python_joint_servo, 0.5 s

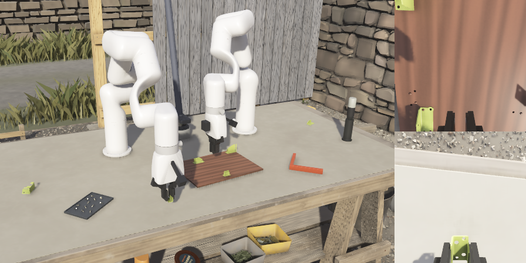R joints 16 28 -14 108 9 45 -10, 613 -303 72, 1 1 -100, 11 -99 -1, 16. L joints 100 16 -53 129 19 43 131, 369 -4 89, -1 1 -100, 99 13 0, 10. Camera 1772 -748 765, -84 40 -36, 43 91 1
right.servo_j([0.272, 0.480, -0.247, 1.887, 0.165, 0.788, -0.173])
right.gripper.move(0.016)
left.servo_j([1.744, 0.285, -0.932, 2.258, 0.331, 0.752, 2.282])
left.gripper.move(0.010)

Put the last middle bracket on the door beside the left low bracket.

right.servo_j([0.501, 0.324, -0.285, 2.045, 0.125, 0.791, 0.405])
right.gripper.move(0.008)
left.servo_j([1.619, 0.233, -1.059, 2.318, 0.294, 0.748, 2.086])
